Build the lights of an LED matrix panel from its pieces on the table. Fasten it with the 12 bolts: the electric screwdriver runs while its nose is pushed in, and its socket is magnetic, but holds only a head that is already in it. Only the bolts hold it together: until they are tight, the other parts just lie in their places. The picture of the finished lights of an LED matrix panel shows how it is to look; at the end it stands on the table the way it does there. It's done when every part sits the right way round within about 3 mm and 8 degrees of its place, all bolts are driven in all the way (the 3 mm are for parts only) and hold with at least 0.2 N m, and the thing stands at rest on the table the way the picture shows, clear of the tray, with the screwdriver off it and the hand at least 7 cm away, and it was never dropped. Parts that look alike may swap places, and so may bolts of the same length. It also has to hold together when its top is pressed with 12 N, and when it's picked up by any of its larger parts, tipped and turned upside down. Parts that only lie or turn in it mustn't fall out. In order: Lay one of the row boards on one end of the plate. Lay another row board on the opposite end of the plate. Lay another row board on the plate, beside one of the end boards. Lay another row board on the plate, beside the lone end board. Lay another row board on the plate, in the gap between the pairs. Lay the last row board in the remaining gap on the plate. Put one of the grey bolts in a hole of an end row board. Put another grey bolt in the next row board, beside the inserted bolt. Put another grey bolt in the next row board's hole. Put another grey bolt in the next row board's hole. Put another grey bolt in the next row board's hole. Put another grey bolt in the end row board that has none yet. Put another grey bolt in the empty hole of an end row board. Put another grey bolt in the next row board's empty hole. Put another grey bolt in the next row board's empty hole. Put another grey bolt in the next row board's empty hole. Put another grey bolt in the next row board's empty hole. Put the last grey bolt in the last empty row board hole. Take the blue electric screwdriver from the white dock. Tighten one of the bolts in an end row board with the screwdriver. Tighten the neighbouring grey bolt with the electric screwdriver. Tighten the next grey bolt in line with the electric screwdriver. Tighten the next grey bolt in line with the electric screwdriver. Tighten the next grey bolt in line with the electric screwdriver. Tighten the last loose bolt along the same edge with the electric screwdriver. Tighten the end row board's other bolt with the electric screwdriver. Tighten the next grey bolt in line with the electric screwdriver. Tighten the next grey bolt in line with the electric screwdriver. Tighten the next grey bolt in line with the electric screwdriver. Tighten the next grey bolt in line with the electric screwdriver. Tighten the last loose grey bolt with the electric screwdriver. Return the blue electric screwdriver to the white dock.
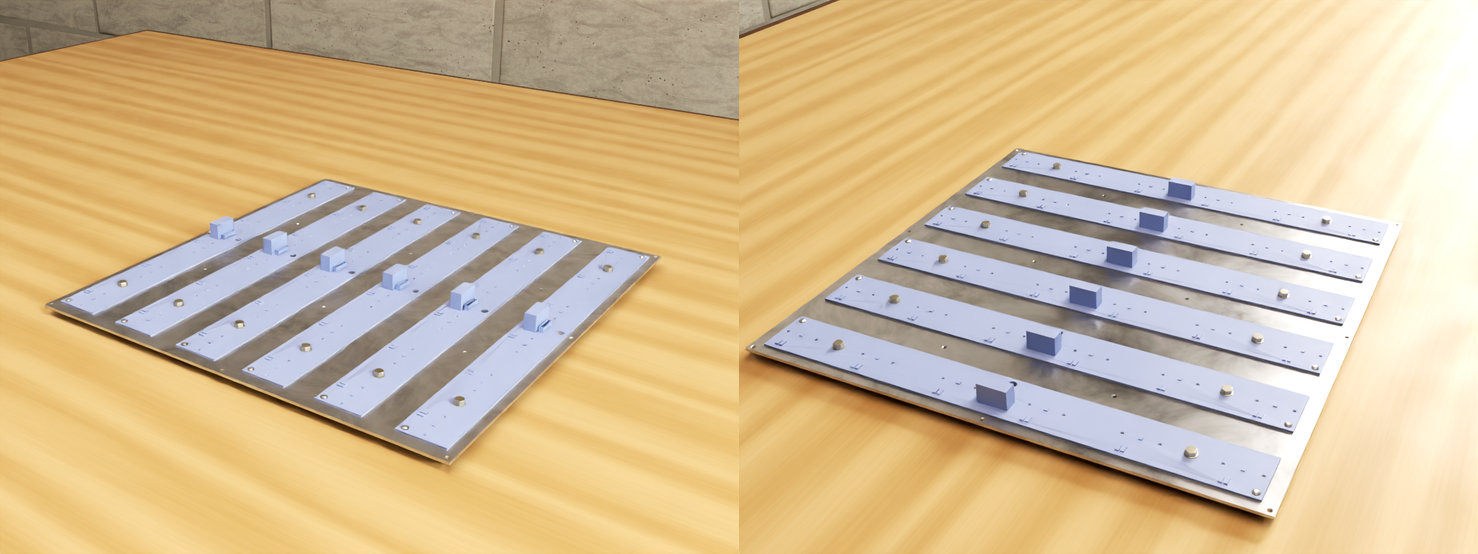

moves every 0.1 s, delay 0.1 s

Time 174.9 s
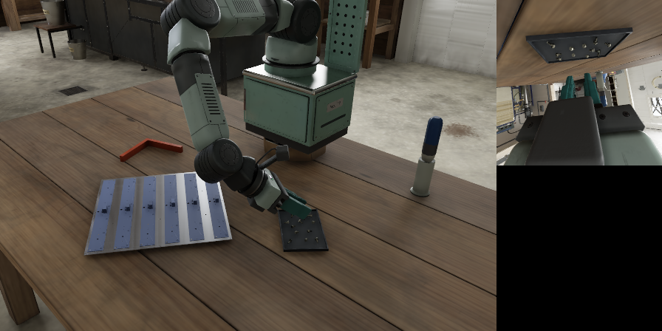C529 R530639448578560520475500597020e468547493

R508520499501495497500
R503518500
R501512500
R500506500500500500500
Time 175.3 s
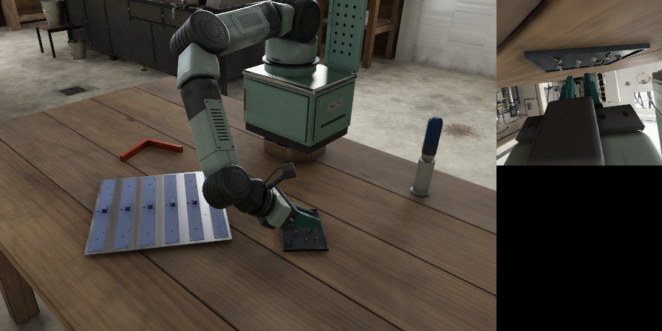C529 R534646448579555528466500594020e472557488

hold
hold
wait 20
R500500500500500500492
R500500500500498500500
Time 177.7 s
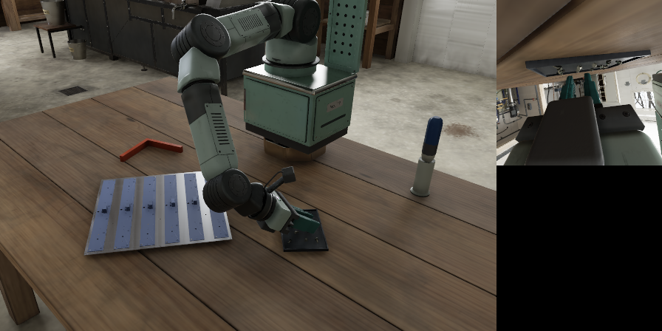C529 R534647448579555529466500594020e472559488

R500500501500496500500
R500501501500495500500
R500502501500495500500
R500503500500496500500
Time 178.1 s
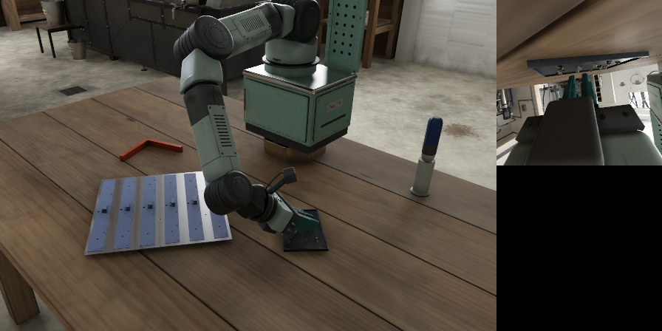C529 R534648448577555533461500592012e474559487

R500504500
R500505500
R500505500
R500504500
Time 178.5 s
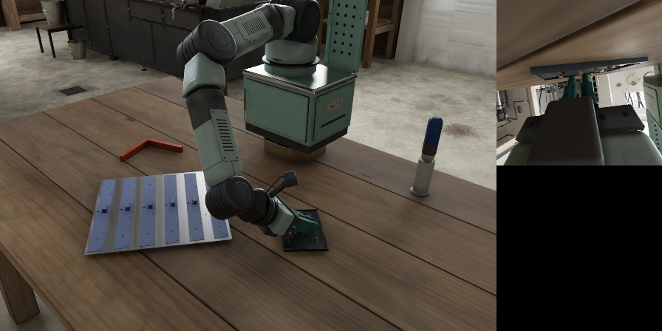C529 R534650448576555535458500591012e476562485

hold
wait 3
R500501500500500500488
hold
hold
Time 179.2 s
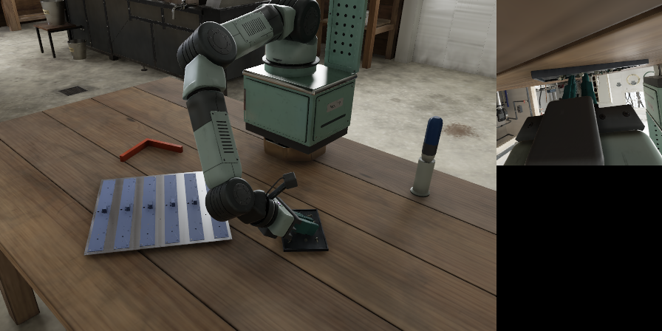C529 R534650448576554535458500591008e476562485

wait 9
R500500500
R500495500e497498502
R499488500
R493480506499500503500
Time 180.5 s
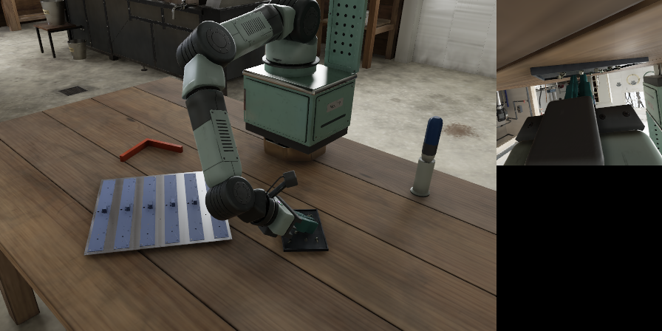C529 R534648448576554535458500591006e475562486

R486474515497500506500
R475479524495500511500
R466489533493500515500
R461497538492500517500e486450527
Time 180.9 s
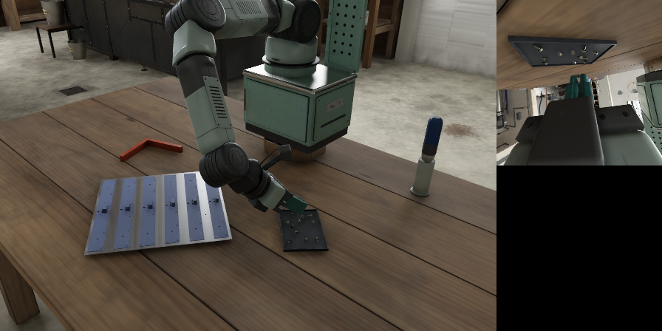C529 R526640456569565531459500591006e470546491

R461501538492499517500
R461502537492499517500
R459502538492500518500
R459501537493500518500
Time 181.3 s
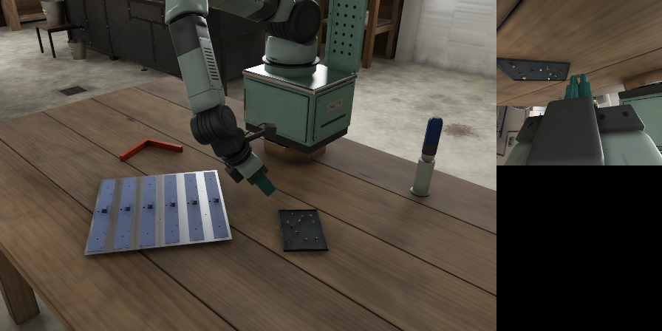C529 R506640475546586520458501591006e466521505

R460501536493500517500
R461501537492500517500
R461502539492500518500
R462503537492500518500
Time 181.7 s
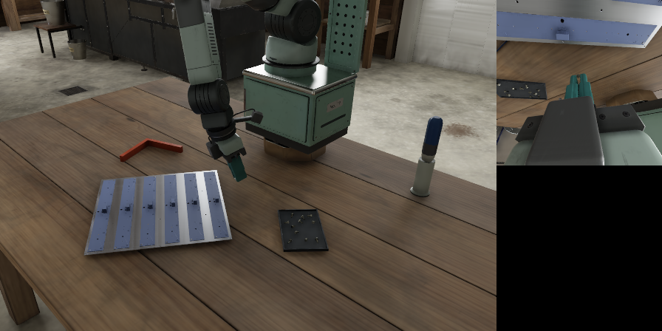C529 R491641490525596511458501591006e469509510

R463504534493499517500
R468509528494500514500
R477515519496500510500
R487517510498500506500
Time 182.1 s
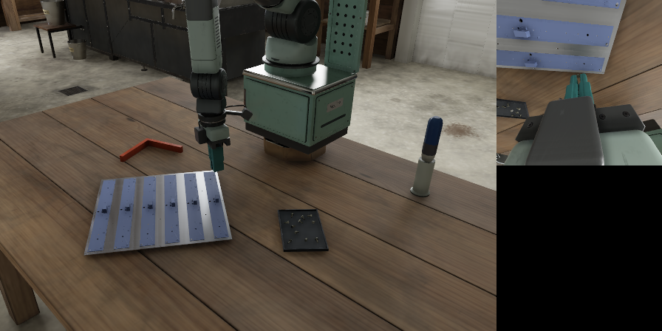C529 R476645504502600500458501591006e478505506

R496514503
R500508500
hold
hold
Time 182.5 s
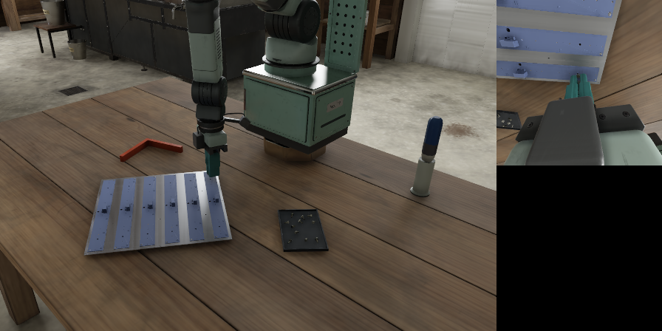C529 R475649505500600500458500591006e479508502

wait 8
R500501500
R500503499
R501504498
R501504499
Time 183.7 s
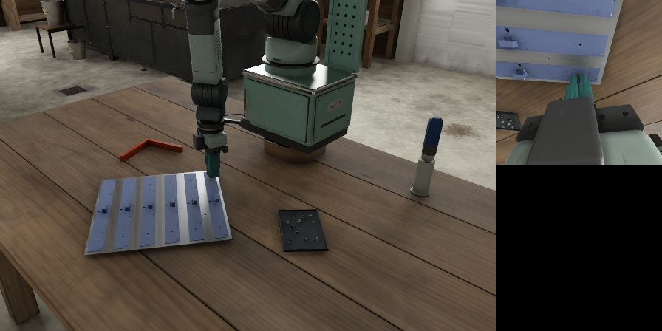C529 R475650504500600500458500591006e479510501

R500503500
R500502500
hold
R500501500
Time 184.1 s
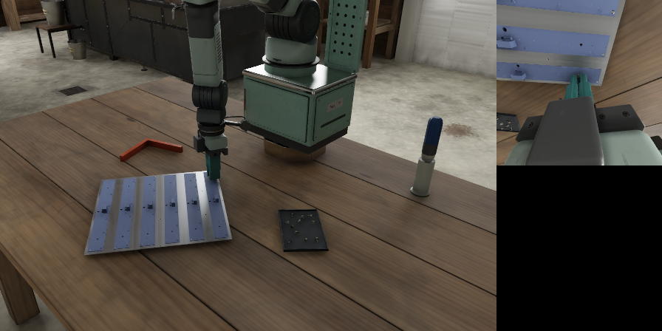C529 R475651504500600500458500591006e478510500

hold
hold
hold
R500500500500500500514
R500500500500500500512
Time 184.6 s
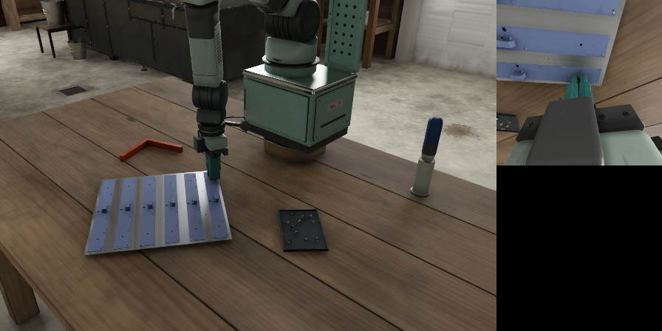C529 R475651504500600500458500591006e478511500

hold
hold
hold
hold
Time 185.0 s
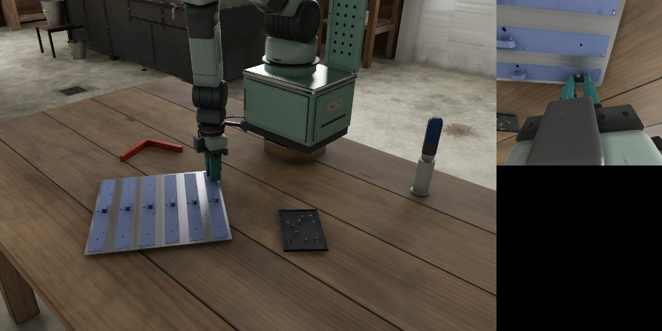C529 R475651504500600500458500591018e478511500

hold
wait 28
R500499500
R500494500
R502488498500500499505
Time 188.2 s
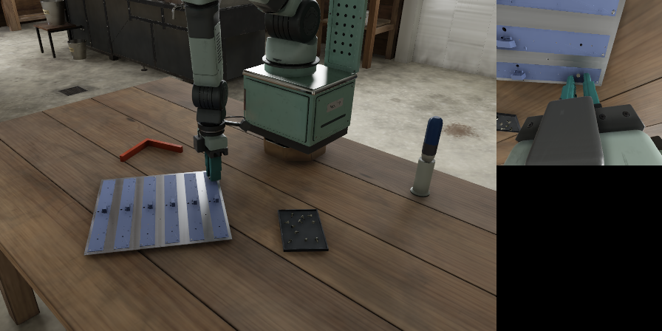C529 R475650504500600500458500591018e479510501

R509482491502499496500
R516479484504497493500
R524483476506496489497
R529490470507496486500e475507518
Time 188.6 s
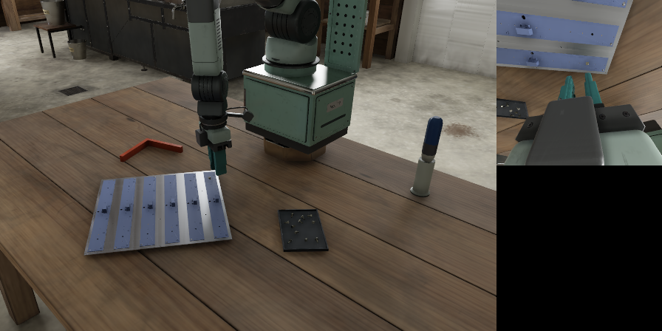C529 R480643499507600504455500589023e478504507

R530495467508496485500
R530498466508495485500
R531499467508495485500
R531498467509495485500
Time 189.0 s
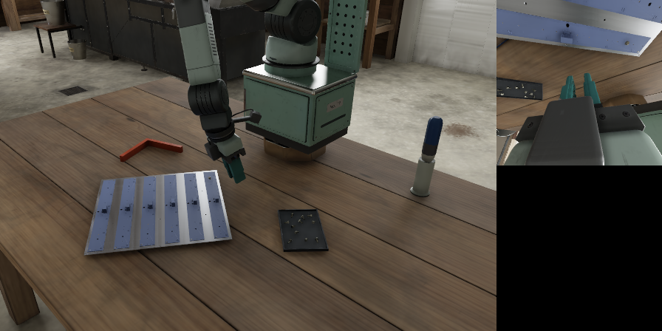C529 R493641485528594517449500586020e469510510

R530498468509495485500
R530499467509495485500
R530499467510496486500
R530499467510495486500
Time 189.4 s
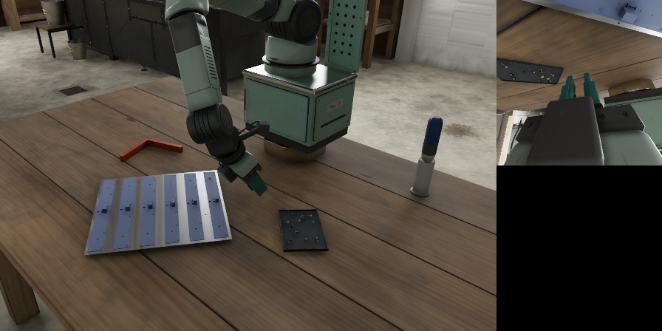C529 R508640468548581534442500582020e468529498

R529500467510495486500e511546473
R530501467510496487500
R530503468510496487500
R527506472509496489500
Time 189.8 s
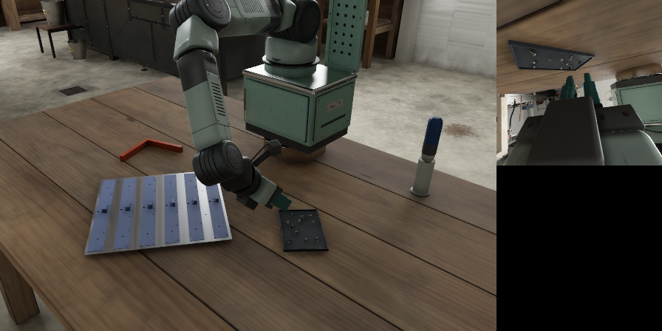C529 R519639455559566547437500578020e473544489

R519513480507497492500
R511518488504498495500
R504516495
R501512499
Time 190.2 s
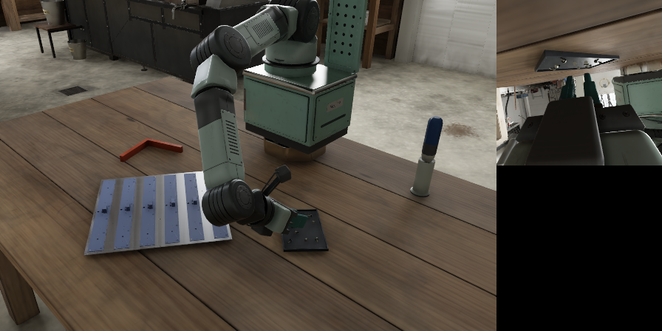C529 R526645448563554555434500575020e483563481

R499506500
hold
R500500500
hold
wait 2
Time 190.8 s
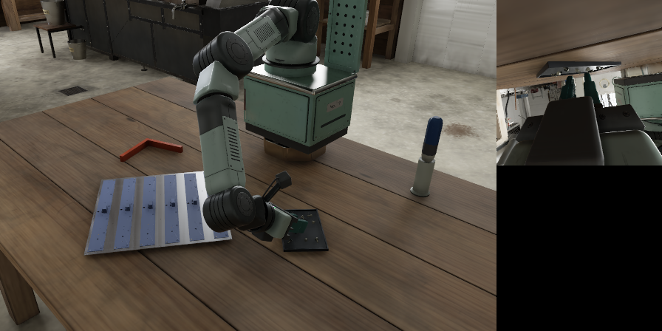C529 R526647448563555555434500575020e485566480

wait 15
R500500500500500500492
R500501500500498500500
R500501499500497500500
R500502499500497500500
R500503500
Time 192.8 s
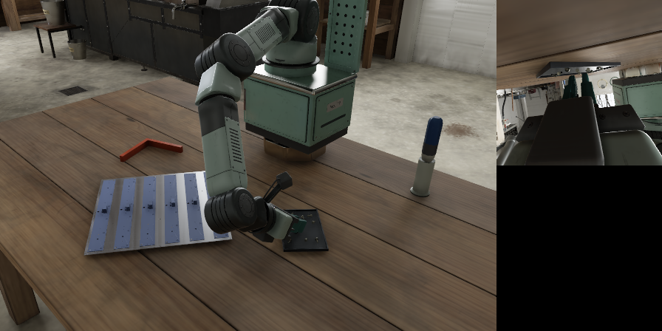C529 R526648448561555557432500573012e486567480

R500504501
R500504500
R500504500
R500504500
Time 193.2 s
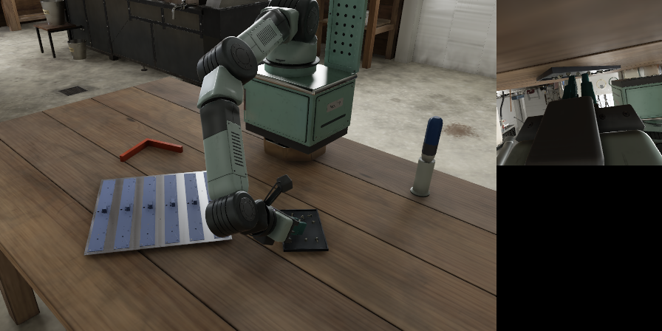C529 R526649448561555557431500573012e487569479

hold
R500501500
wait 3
R500501500500500500488
hold
hold
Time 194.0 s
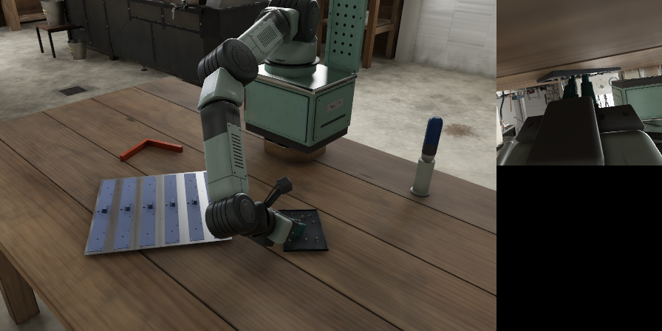C529 R526650448561554558431500573010e487569479

hold
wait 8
R501500500
R500495500
R499488500
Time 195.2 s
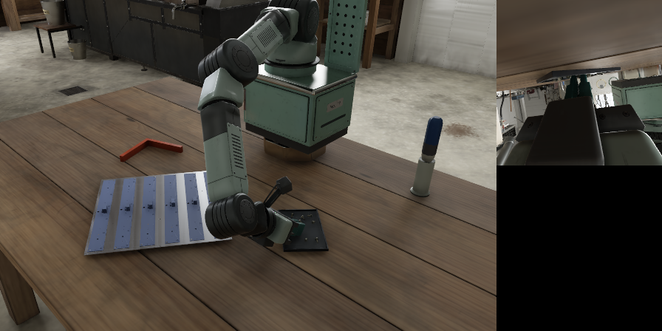C529 R526650448561554558431500573006e487569479

R493478504498500502500
R486473512496500504500e475458512
R474479522493501508500
R465490529490500511500
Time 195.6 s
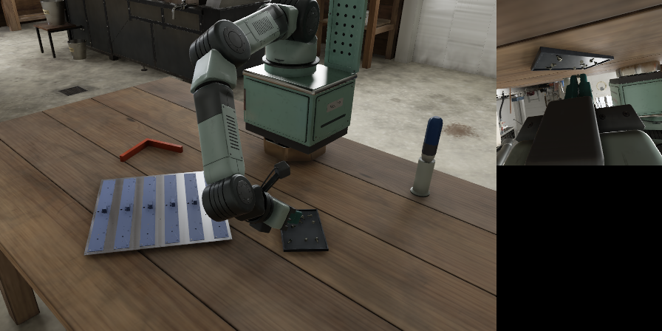C529 R523642450559558556431500573006e481558482

R462497532489500512500
R460501534488500512500
R461501534488500512500e481459531
R462500532488500513500
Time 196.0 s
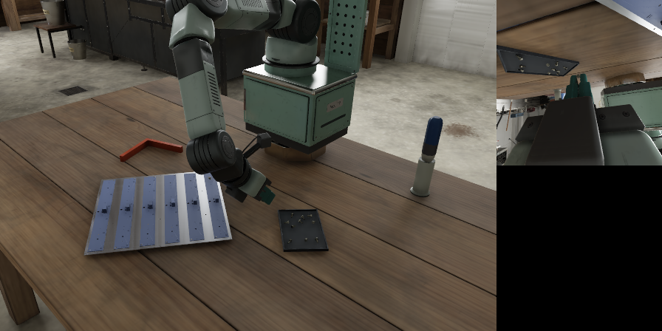C529 R507640464548576544432500573006e470536494

R462501533488500513500
R462501533489499513500
R461502533489500513500e496469528
R461503532488500513500
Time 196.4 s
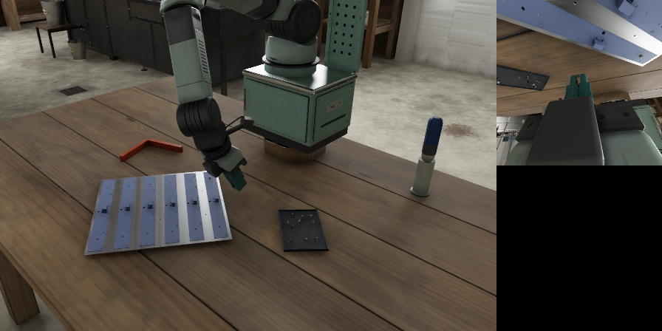C529 R489640480529592528431500573006e465516510

R462503532488500512500
R461503532488500513500
R461505530489500512500
R464507527490500511500
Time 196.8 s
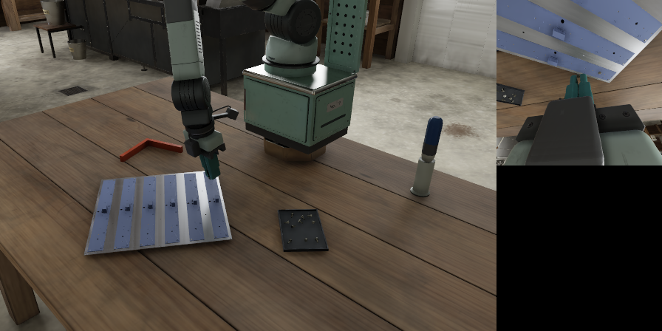C529 R472642494511599510432500573006e466507517

R472512521492500509500
R483515513495500506500
R492514506498500503500
R498509502
